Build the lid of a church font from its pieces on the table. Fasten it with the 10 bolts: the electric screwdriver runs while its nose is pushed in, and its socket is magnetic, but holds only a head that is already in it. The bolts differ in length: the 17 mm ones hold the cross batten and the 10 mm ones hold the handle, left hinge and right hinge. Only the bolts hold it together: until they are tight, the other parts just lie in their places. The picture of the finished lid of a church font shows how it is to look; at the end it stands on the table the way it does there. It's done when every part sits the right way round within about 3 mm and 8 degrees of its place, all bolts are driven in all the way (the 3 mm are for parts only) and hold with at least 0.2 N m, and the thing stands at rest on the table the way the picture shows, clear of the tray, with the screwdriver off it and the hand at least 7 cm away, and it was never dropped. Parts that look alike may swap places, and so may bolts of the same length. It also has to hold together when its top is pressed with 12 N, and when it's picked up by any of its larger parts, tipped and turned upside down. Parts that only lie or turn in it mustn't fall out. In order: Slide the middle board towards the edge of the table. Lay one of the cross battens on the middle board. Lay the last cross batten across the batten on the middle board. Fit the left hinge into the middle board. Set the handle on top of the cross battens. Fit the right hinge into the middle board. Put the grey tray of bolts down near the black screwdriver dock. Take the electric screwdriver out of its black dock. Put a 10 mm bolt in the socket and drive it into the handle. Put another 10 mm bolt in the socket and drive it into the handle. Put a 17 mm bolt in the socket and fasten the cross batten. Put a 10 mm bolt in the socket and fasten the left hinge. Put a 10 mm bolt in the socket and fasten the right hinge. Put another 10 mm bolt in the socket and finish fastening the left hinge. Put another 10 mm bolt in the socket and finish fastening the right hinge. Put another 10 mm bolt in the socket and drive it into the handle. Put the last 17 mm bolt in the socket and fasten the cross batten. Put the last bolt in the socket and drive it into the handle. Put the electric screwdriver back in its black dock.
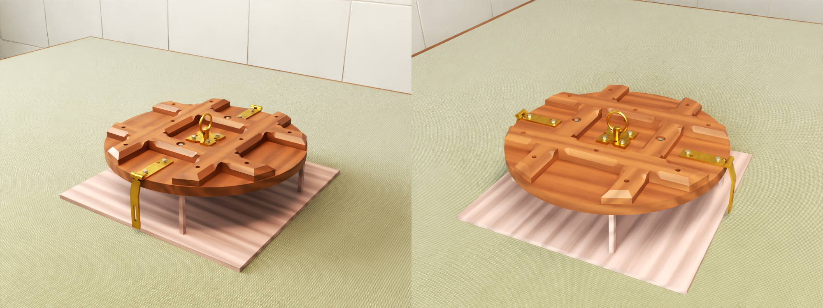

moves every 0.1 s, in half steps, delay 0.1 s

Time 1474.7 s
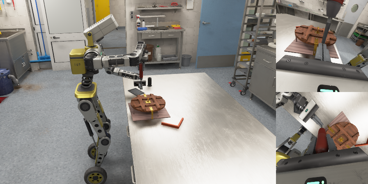C525 R503661709500600500592500461031e489616639 L503704708512511401401500488002e428681775

R498498500
hold
hold
hold
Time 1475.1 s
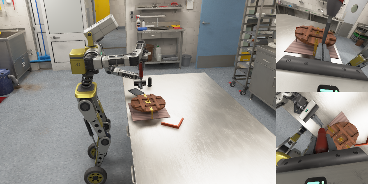C525 R503660709500600500592500461031e489616639 L503703708512511401401500488002e428681775

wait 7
R500500500
R500496500
R500492500
R498488500
